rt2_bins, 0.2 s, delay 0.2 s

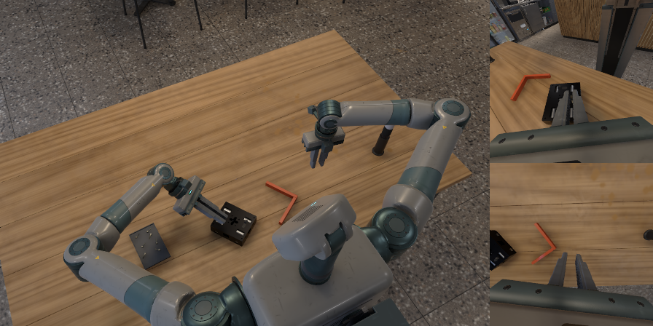R 473 -329 177, 0 0 -100, -17 -98 0, 21. L 460 45 102, -58 -55 -60, -67 74 -2, 8. Base. Camera -162 278 1403, 50 -26 -83, -45 -90 1

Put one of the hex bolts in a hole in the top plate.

0 128 128 128 128 128 128 213 128 121 121 123 133 128 255 128 128 128
